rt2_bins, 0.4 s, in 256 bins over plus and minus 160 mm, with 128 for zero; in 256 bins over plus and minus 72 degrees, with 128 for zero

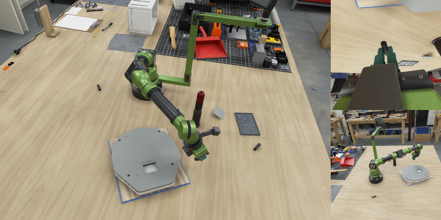R 447 328 98, -25 34 -91, -81 -59 0, 12. Camera 1027 251 896, -70 -10 -70, -18 98 5

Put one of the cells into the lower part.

0 157 58 125 129 128 123 255
